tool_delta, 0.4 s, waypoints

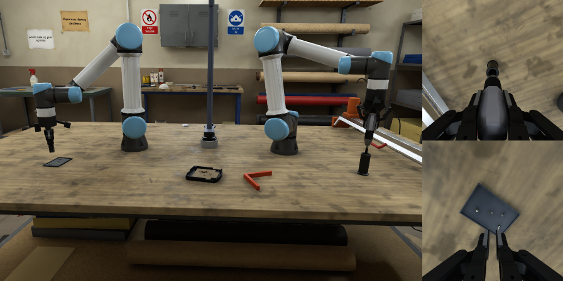R -754 415 1294, 1 100 -1, 47 -1 -88, 11. L 690 268 1201, 0 100 0, -91 0 41, 32. Camera 1260, 0 28 96, 100 -1 0

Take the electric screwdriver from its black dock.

R500500500 L500499441499500500490
